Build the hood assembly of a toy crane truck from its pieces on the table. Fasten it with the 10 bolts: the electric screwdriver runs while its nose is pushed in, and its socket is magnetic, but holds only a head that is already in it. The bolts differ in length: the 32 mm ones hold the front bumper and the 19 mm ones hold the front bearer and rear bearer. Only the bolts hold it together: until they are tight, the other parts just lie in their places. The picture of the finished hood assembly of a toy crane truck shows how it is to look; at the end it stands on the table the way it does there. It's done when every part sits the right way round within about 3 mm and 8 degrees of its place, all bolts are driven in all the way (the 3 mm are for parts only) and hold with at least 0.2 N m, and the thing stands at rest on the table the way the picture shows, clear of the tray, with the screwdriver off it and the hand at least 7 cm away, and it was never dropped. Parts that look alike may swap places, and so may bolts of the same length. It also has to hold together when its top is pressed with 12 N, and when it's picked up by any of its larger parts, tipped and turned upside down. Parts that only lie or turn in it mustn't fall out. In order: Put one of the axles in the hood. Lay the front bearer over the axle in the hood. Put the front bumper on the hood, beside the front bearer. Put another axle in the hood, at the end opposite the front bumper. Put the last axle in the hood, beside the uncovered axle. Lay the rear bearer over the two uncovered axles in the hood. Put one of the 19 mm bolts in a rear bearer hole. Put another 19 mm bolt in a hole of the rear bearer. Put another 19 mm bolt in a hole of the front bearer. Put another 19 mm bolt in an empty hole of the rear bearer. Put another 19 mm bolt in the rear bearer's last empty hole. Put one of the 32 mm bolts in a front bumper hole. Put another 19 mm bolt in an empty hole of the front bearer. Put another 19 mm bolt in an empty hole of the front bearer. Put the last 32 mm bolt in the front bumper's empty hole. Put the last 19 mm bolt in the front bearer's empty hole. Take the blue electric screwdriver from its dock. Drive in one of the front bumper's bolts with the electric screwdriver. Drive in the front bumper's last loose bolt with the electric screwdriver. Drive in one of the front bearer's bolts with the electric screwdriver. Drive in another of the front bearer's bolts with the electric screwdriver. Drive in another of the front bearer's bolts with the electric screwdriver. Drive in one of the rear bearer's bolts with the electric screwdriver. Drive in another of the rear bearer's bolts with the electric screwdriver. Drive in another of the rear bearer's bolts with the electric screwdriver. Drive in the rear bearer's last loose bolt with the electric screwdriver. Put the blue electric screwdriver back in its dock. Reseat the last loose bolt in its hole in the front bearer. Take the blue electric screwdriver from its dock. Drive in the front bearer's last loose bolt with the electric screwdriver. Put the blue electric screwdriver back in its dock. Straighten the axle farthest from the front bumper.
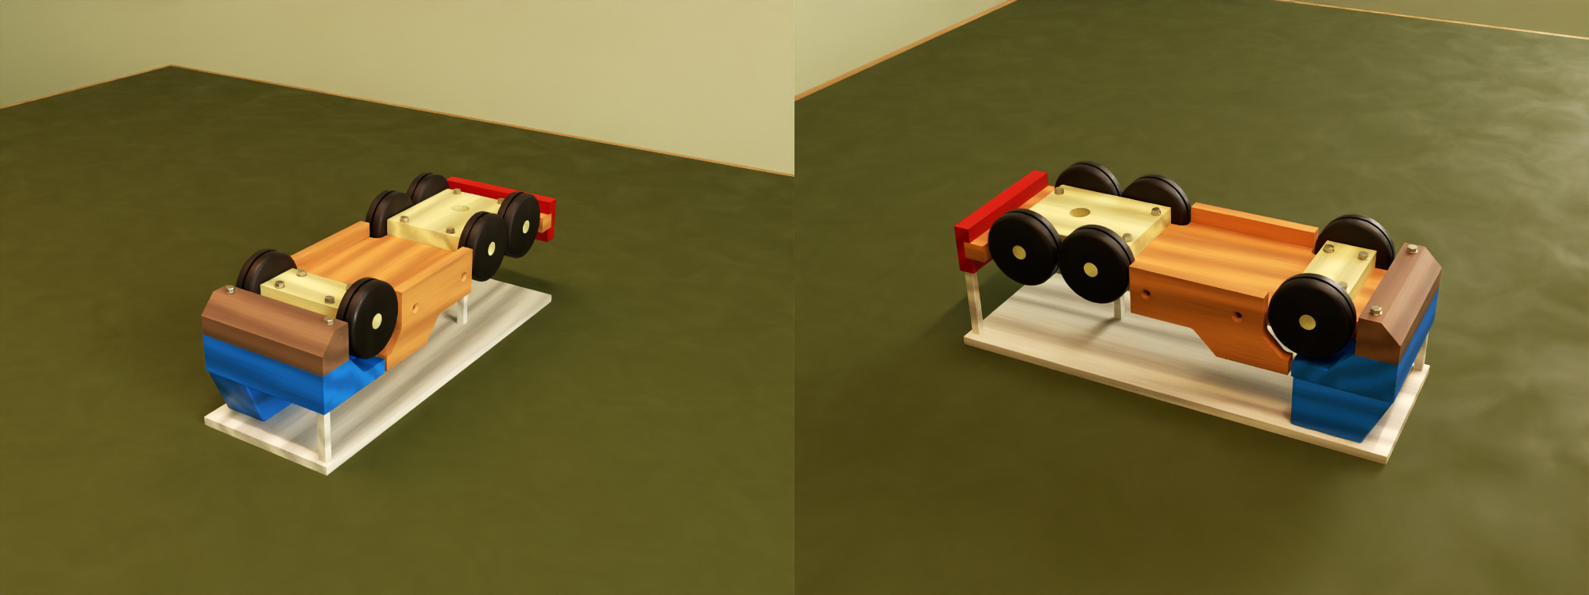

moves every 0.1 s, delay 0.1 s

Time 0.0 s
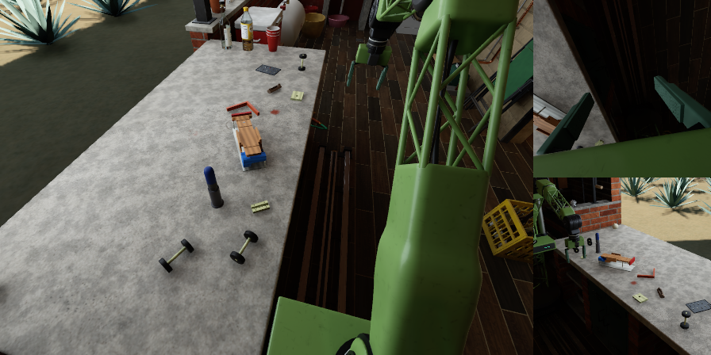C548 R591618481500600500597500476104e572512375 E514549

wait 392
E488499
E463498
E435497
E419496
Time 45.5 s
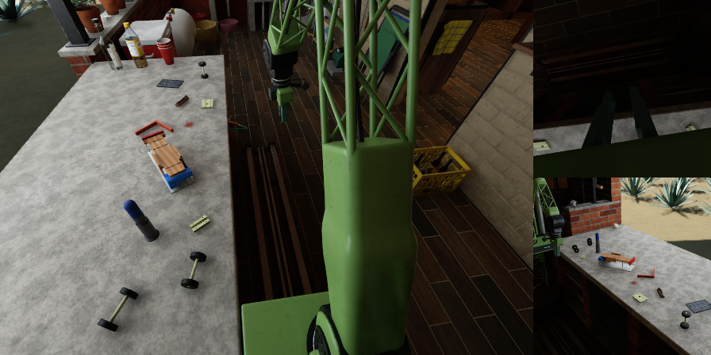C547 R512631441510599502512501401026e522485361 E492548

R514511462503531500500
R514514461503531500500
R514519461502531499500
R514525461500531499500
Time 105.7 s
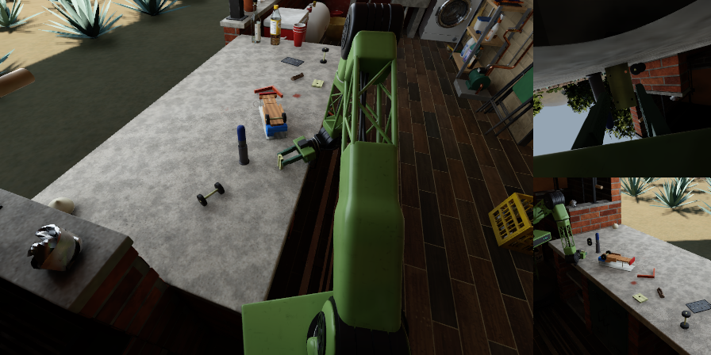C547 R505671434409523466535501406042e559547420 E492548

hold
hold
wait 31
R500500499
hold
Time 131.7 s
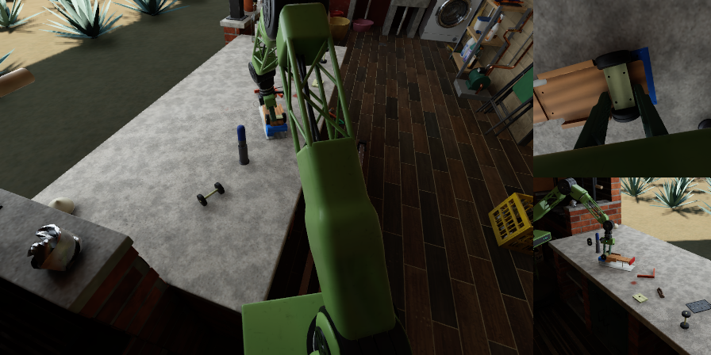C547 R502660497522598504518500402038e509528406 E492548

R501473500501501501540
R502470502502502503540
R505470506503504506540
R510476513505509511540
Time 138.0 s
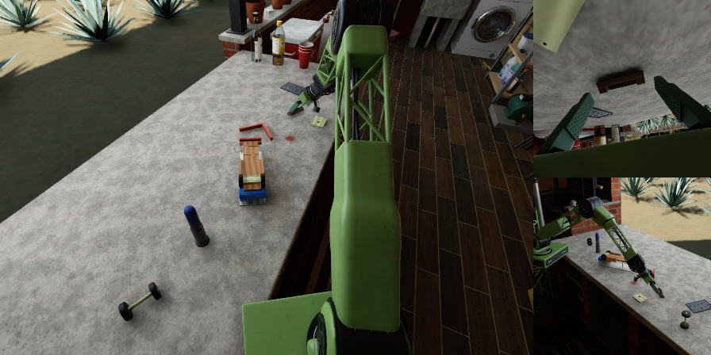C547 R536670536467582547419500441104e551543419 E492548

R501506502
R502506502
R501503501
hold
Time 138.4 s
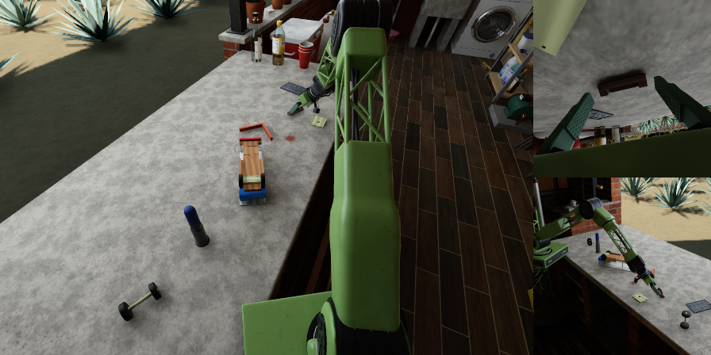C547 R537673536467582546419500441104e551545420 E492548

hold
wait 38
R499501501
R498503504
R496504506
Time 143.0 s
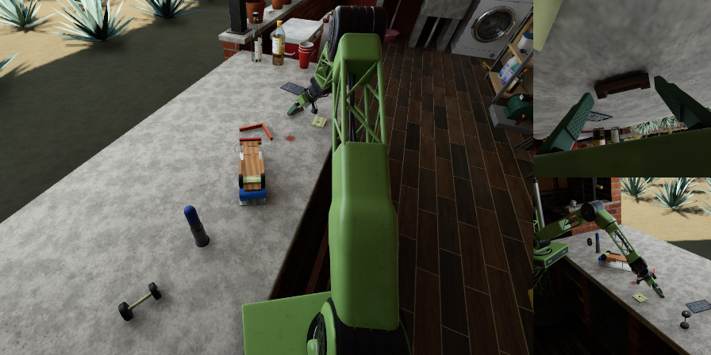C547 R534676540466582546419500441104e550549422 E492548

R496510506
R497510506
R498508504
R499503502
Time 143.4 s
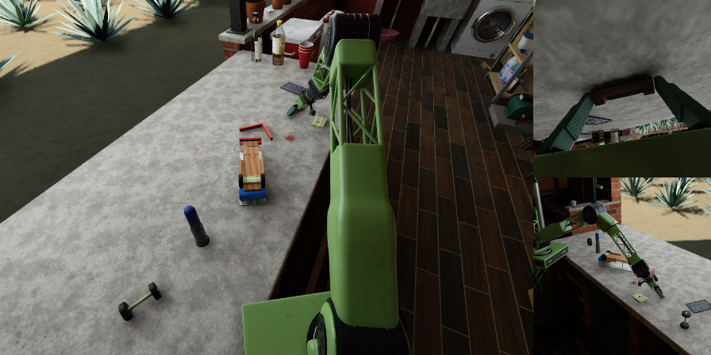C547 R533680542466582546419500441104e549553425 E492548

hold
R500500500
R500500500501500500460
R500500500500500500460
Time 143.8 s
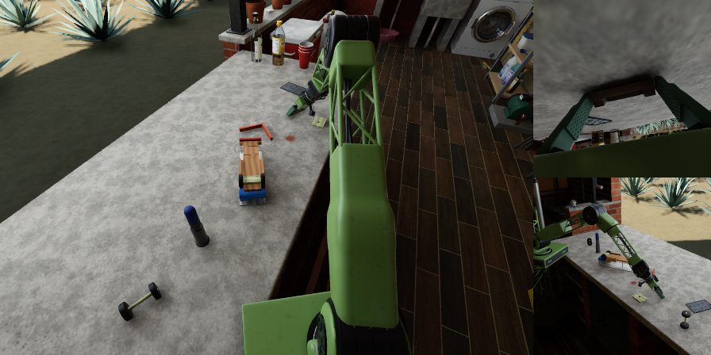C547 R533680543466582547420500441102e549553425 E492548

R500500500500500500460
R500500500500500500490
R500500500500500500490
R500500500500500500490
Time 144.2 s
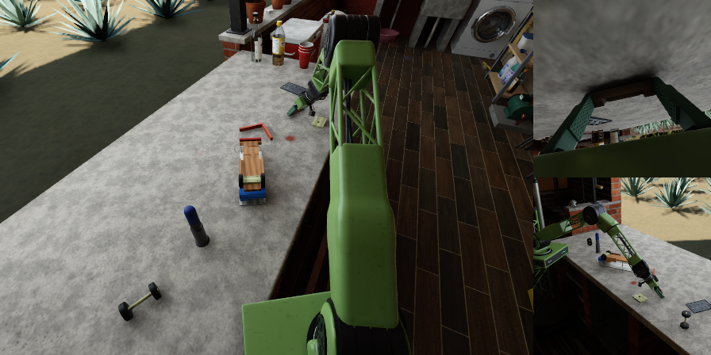C547 R533680542466582546420500441095e549553425 E492548

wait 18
R500498500
R500495500
R500490500
R500483501
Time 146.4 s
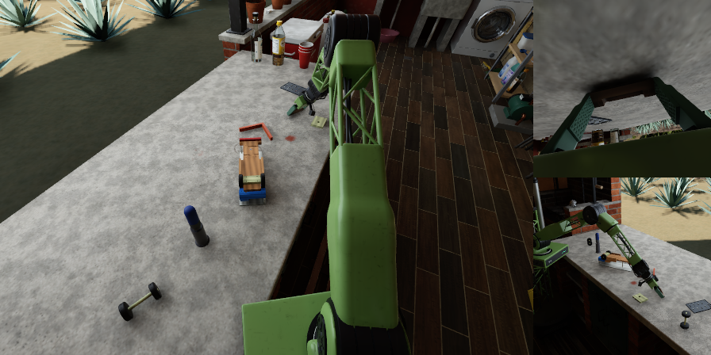C547 R533678542466582546419500441095e549552424 E492548

R500480500499498499500
R499486500498493498500
R498493500497489496500
R497499500496484493500
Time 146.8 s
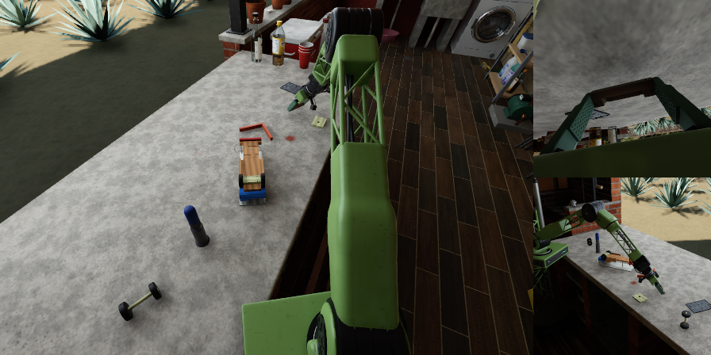C547 R532672543465584542424501435095e549550423 E492548

R496501499495480490500
R497504499492478487500
R499504499491478484500
R500504500490479481500
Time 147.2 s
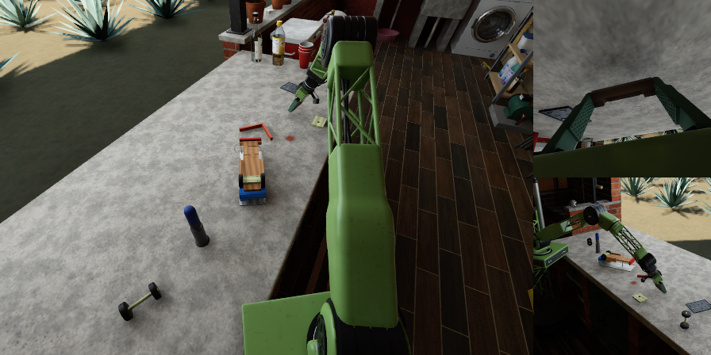C547 R531672542470592524448505415095e546558427 E492548

R501504500490481479500
R502503500490483478500
R502502500491486479500
R502502501492490481500
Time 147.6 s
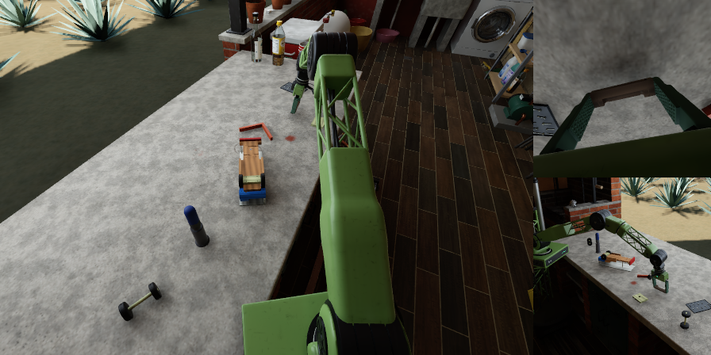C547 R532674542496600505475504403095e536569432 E492548

R501501501494493484500
R501500501496496489500
R500500500498498494500
R500500500499499497500
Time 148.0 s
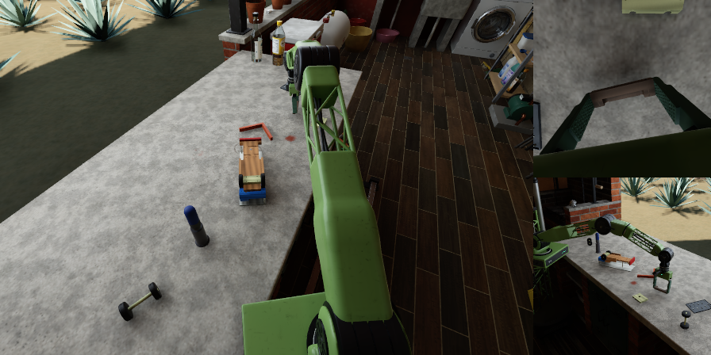C547 R533674542516599497484500401095e530575434 E492548

hold
hold
hold
hold
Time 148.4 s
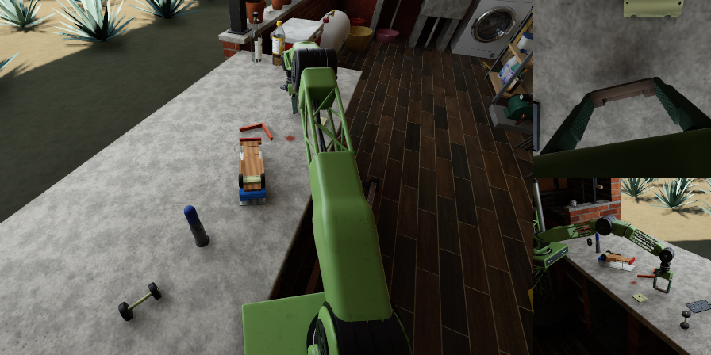C547 R533674542517598497485500401095e529576434 E492548

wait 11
R500501500
R500503500
R500506500
R500508500
R500509500
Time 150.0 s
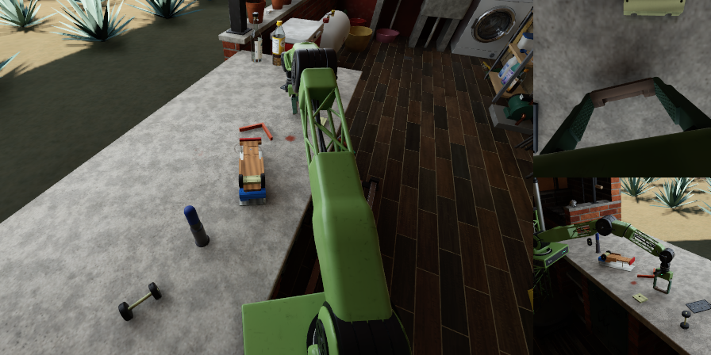C547 R533676542517598497485500401095e529577434 E492548

R500509499
R500507499
R500504500500499501514
hold
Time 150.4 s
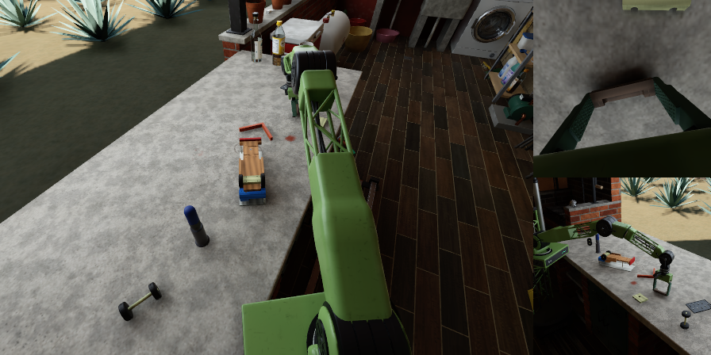C547 R533679542517599497485500401100e530578435 E492548

R501501500500500500500
hold
R500500500
hold
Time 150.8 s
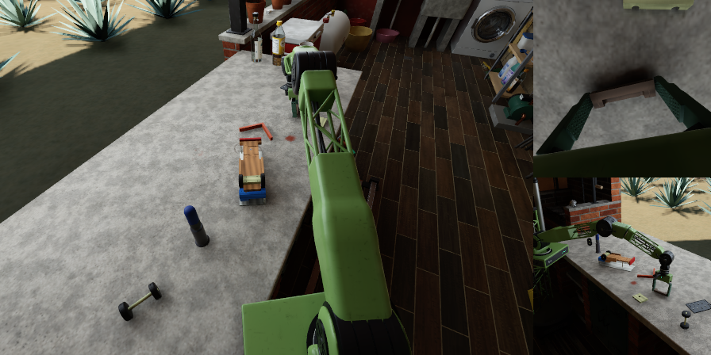C547 R533680542517599497485500401104e530579435 E492548

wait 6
R500500500501500501500
R500500500501500504500
R500499500501500509500
R500499500502500515500
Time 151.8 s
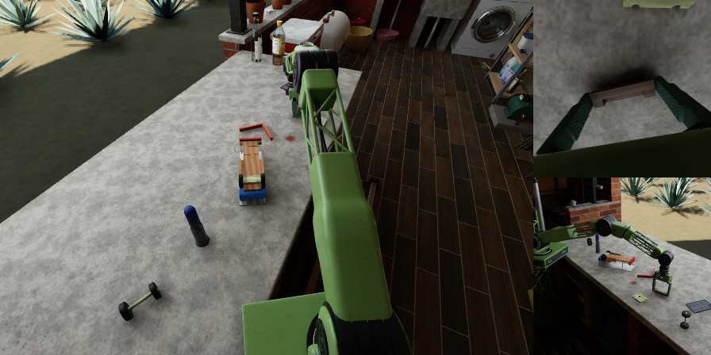C547 R533679542507600499485500401104e532577434 E492548

R499498500503500519500
R500499500503500522500
R499500500504500524500
R500498500504500524500
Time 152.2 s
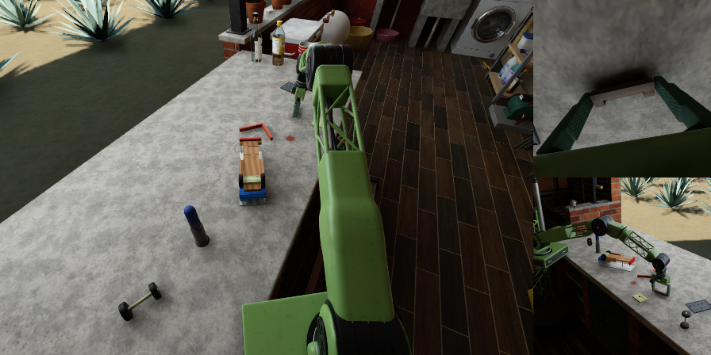C547 R533679542475597504486500401104e544573433 E492548

R499498500504500524500
R500501500504500524500
R500500500504500524500
R499499500504500525500
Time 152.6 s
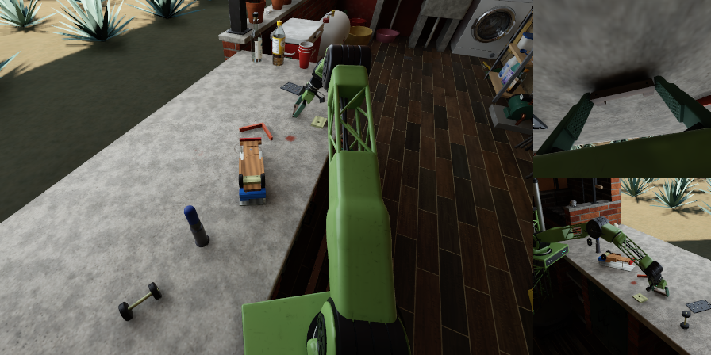C547 R532679542447585508486500401104e556575433 E492548

R499501500504500525500
R499502500504500524500
R499501501503500523500
R500501501503500521500
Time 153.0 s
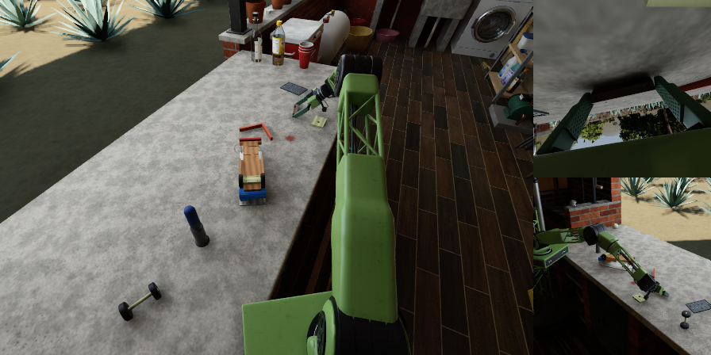C547 R532679543422561512485500401104e566584435 E492548

R501502500503500517500
R500501499502500512500
R499500500501500506500
hold
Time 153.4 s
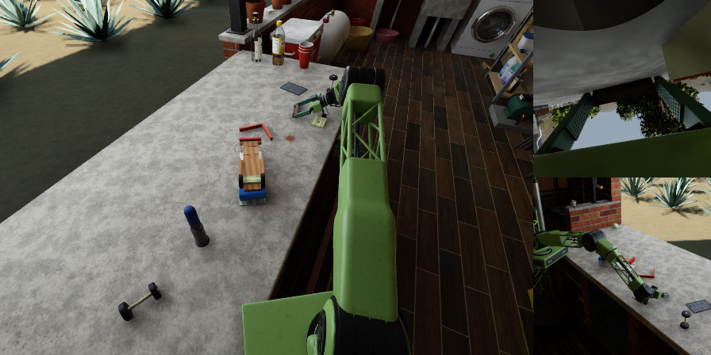C547 R532679542412546513485500401104e570591436 E492548

R500500500500500501500
R500501500
hold
hold
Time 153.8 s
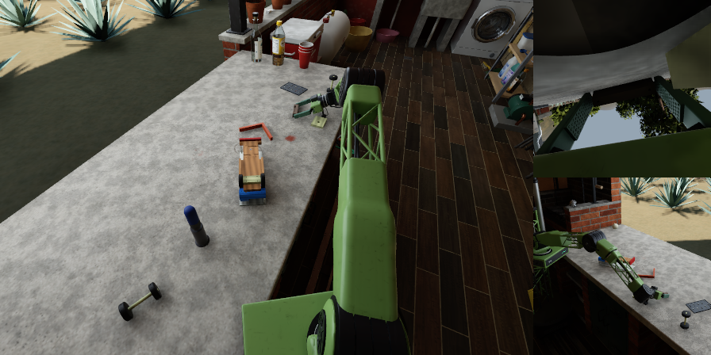C547 R532679543412545513485500401104e570591436 E492548

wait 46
R500500499
R499500499500501500460
R499500500500501500460
R500500500500500500460
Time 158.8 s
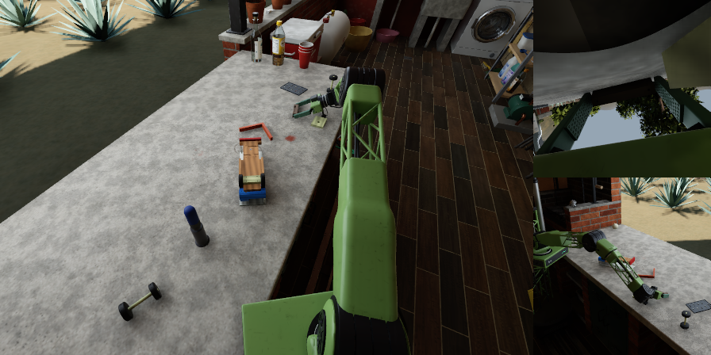C547 R532679542412545514484500401096e570590436 E492548

R500500500500500500490
R500500500500500500490
R500500500500500500490
hold
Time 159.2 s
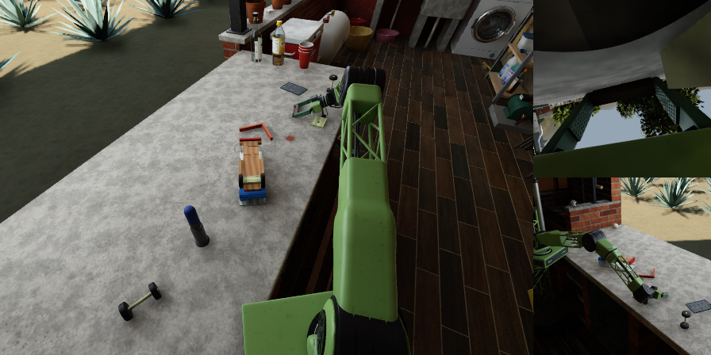C547 R532679542412545514484500401095e570591436 E492548

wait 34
R500499500
R500496500
R500490500
R500482499
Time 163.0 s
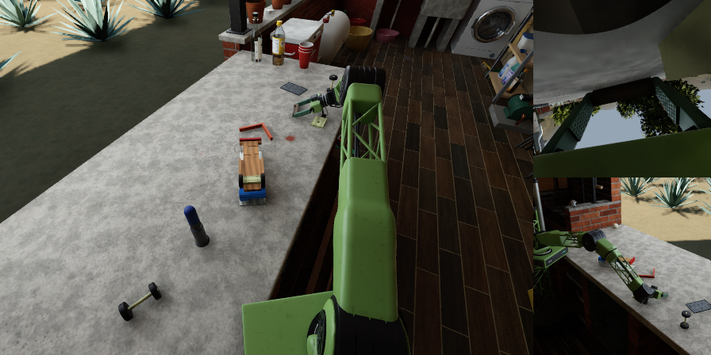C547 R532677542412545514484500401095e570589435 E492548

R500475499501499499500
R500472499501499498500
R499472497501499497500
R498470490503496492500
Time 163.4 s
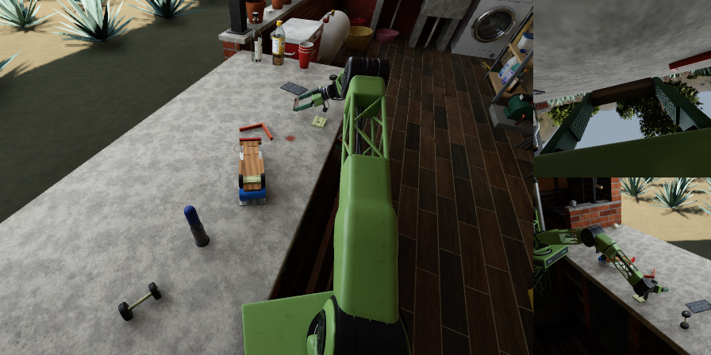C547 R532664541414548514486503401095e569580433 E492548

R497469482504493485500
R496471474505490478500
R495477468505487474500
R495483465505485472500
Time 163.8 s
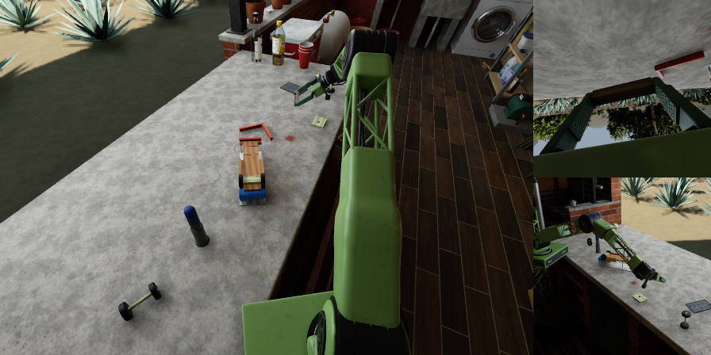C547 R530654531428569507502512401095e562556425 E492548

R496488466505484472500
R496491466506482473500
R496493467506481474500
R497494468505480475500
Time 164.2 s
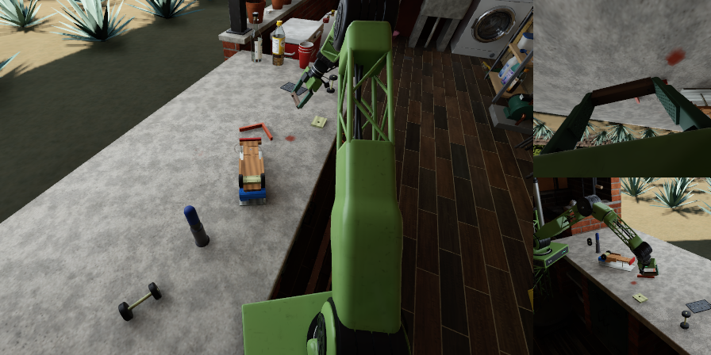C547 R529649516459591501532515407095e549535414 E492548

R497495469505479476500
R496496469505478477500
R496495470505477478500
R496495471505476479500
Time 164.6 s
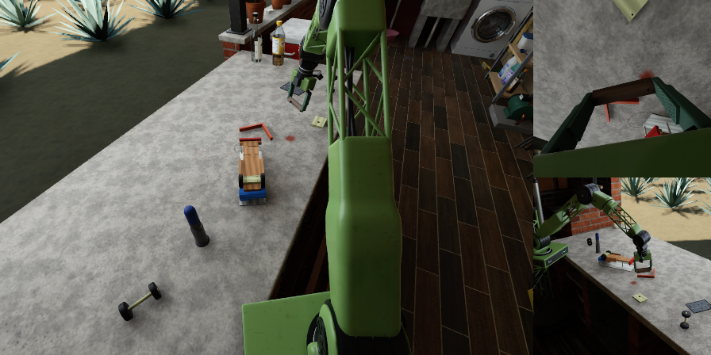C547 R528647501495600502568505427095e536522404 E492548

R496496471504475480500
R495495471503474482500
R495496472503473483500
R494497473503472484500
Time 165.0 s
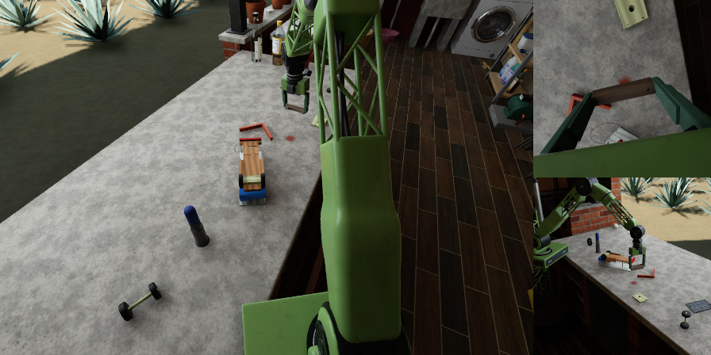C547 R526645489519597512591487459095e526511394 E492548

R493497473502472485500
R492498473501472486500
R491498473501471488500
R490498473500471489500
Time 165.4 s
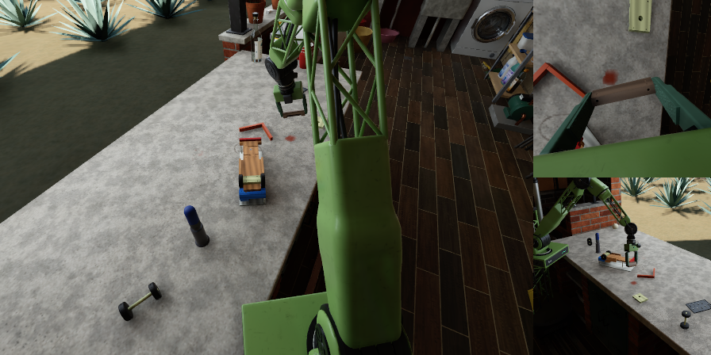C547 R523644478529593523596471495095e519503384 E492548

R490497472499471490500
R489497473499471491500
R489498472499470492500
R488499471498470493500
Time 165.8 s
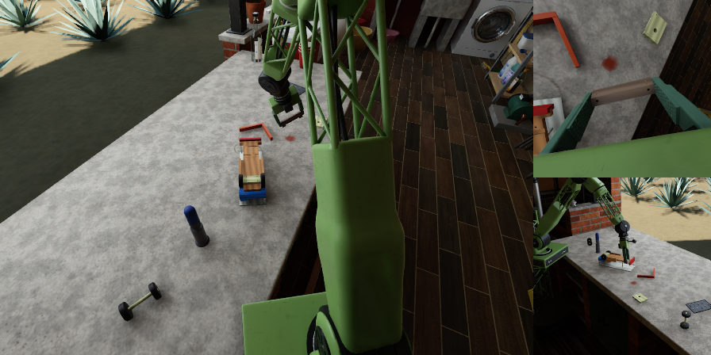C547 R518643465528588538580457542095e516495374 E492548

R488499470497470495500
R485500465496470497500
R482501459496471500500
R480501454495475503500
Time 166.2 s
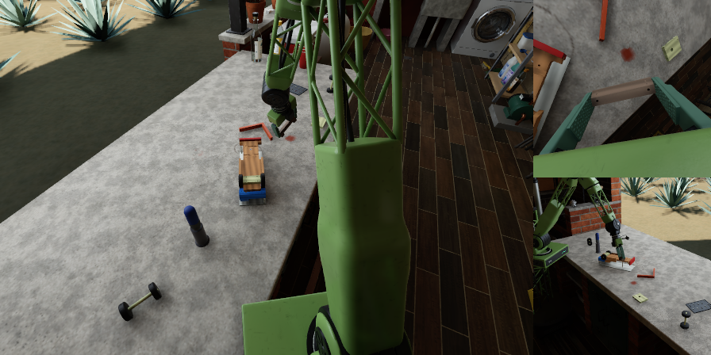C547 R512643451515589543555457571095e517488364 E492548

R479501451494479507500
R478502449494483512500
R478503447493485516500
R478504447493488514500
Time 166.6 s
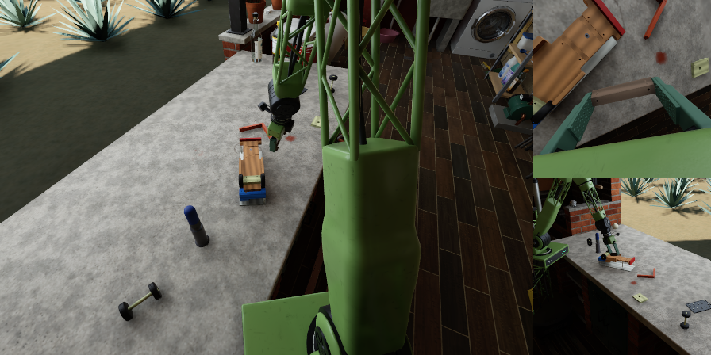C547 R503643429490593536538471588095e521481354 E492548

R479504447493489509500
R480502448494484507500
R481501449494478508500
R483501452494474507500
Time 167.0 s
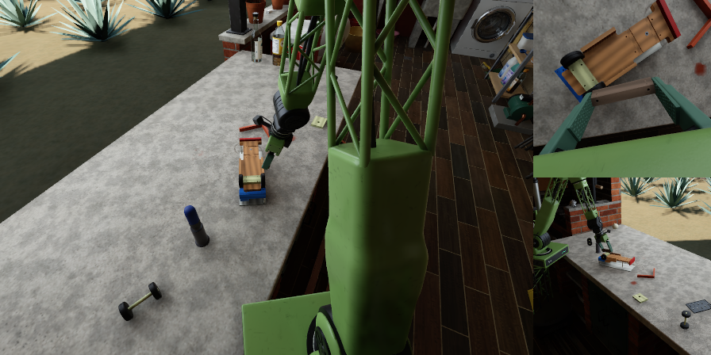C547 R493643403469593519512484598095e522478348 E492548

R484500455495471505500
R486498460496469503500
R488498464497469502500
R489498465497469502500
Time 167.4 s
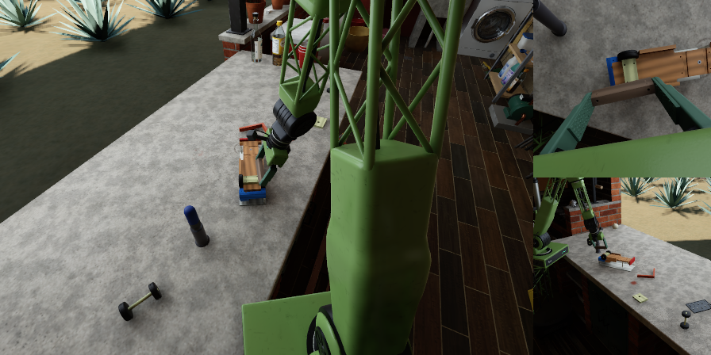C547 R488643387462592501473488595095e522477345 E492548

R490498466496469502500
R492499468496469501500
R493499472496471500500
R496498483498482500500
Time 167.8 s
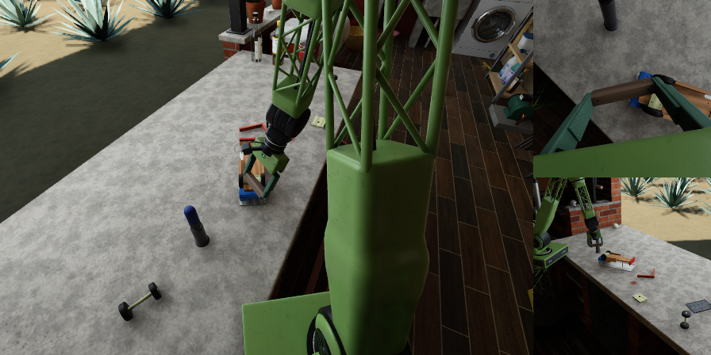C547 R484642371466591477430492571095e519477344 E492548

hold
R500500501
hold
hold
